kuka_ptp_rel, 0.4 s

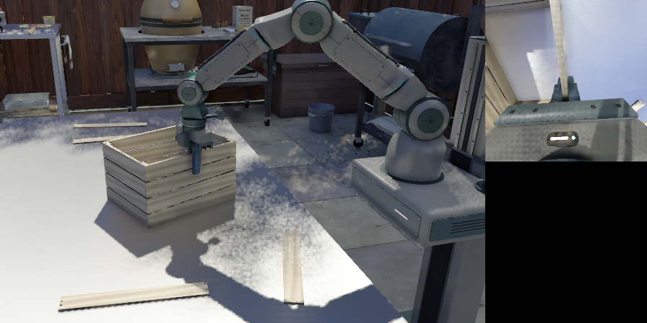R joints 13 47 -13 85 12 50 -56, 610 -217 134, 1 0 -100, -43 90 0, 7. Torso joints 528. Base. Camera 849 1012 662, -27 -89 -37, -96 29 2

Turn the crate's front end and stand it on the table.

PTP_REL {A1 1.52, A2 -2.35, A3 0.60, A4 0.69, A5 -1.26, A6 1.34, A7 -3.82}
GRIP(0.0)
